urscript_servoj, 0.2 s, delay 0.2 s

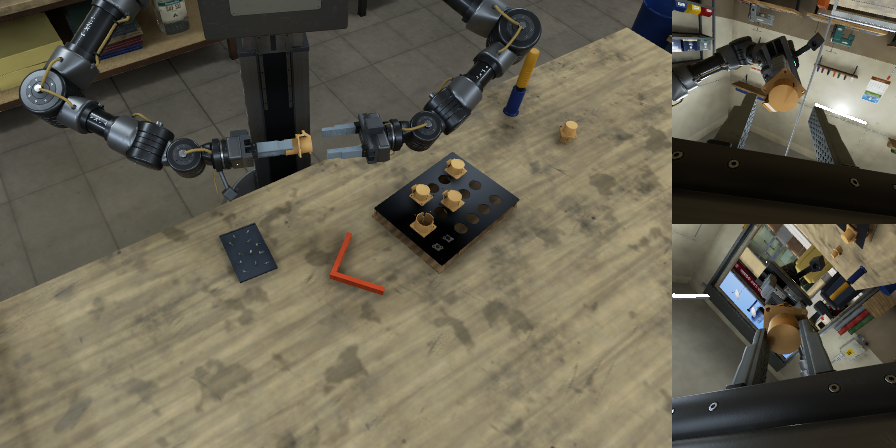R joints 55 43 -79 106 -9 27 2, 481 -28 273, 0 100 0, -56 0 -83, 32. L joints 66 48 -98 106 6 32 63, 480 67 271, 0 -100 0, 100 0 0, 56. Torso joints 771. Base. Camera 1264 -92 1047, -58 13 -80, 19 98 3
servoj([0.9625, 0.7458, -1.3803, 1.8460, -0.1579, 0.4748, 0.0408]) # right
rq_move(181) # right
servoj([1.1562, 0.8330, -1.7157, 1.8489, 0.1097, 0.5539, 1.1055]) # left
rq_move(126) # left
set_torso([0.771])
set_base([0.000, 0.000, 0.0000])

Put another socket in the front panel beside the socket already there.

servoj([0.9621, 0.7460, -1.3801, 1.8471, -0.1574, 0.4743, 0.0415]) # right
rq_move(254) # right
servoj([1.1488, 0.7836, -1.7039, 1.8661, 0.1009, 0.4667, 1.1077]) # left
set_base([0.000, 0.000, -0.0003])
